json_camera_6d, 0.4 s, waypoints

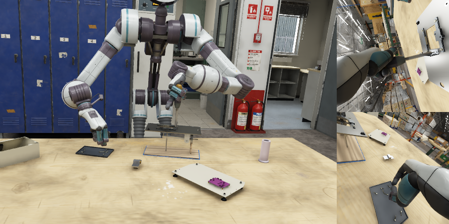R -304 148 1348, 4 95 31, 60 23 -77, 0, tips 24 45 133, 27 71 135, 8 54 93. L 91 -50 1335, 60 59 -54, 70 -7 71, 0, tips 85 -118 98, 31 -41 86, 8 -44 69. Base. Camera 532, 6 -97 -24
{"right": {"position": [-0.304, 0.148, 1.348], "rotation": [0.801, -0.215, 0.558, 0.597, 0.229, -0.769], "gripper": 0.000, "thumb": [0.024, 0.045, 0.133], "index": [0.027, 0.071, 0.135], "middle": [0.008, 0.054, 0.093]}, "left": {"position": [0.091, -0.050, 1.335], "rotation": [-0.380, 0.803, 0.459, 0.704, -0.071, 0.707], "gripper": 0.000, "thumb": [0.085, -0.118, 0.098], "index": [0.031, -0.041, 0.086], "middle": [0.008, -0.044, 0.069]}, "base": [0.000, 0.000, 0.000]}

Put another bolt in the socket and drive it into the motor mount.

{"right": {"position": [-0.304, 0.148, 1.348], "rotation": [0.801, -0.214, 0.559, 0.597, 0.228, -0.769], "gripper": 0.000, "thumb": [0.024, 0.046, 0.133], "index": [0.027, 0.070, 0.136], "middle": [0.008, 0.054, 0.093]}, "left": {"position": [0.091, -0.049, 1.335], "rotation": [-0.384, 0.799, 0.462, 0.704, -0.070, 0.707], "gripper": 0.000, "thumb": [0.083, -0.118, 0.098], "index": [0.031, -0.041, 0.080], "middle": [0.007, -0.049, 0.068]}, "base": [0.000, 0.000, 0.000]}
